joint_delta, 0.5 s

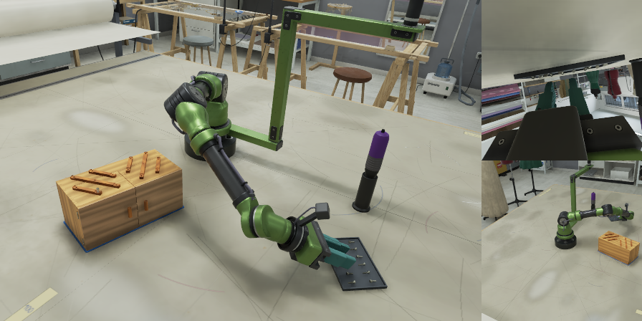R joints -20 75 48 68 8 56 58, 264 535 797, -54 71 -46, -79 -61 0, 25. Camera 879 607 1348, -75 -42 -51, -52 85 6

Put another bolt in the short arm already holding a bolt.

R494509496485490518490486
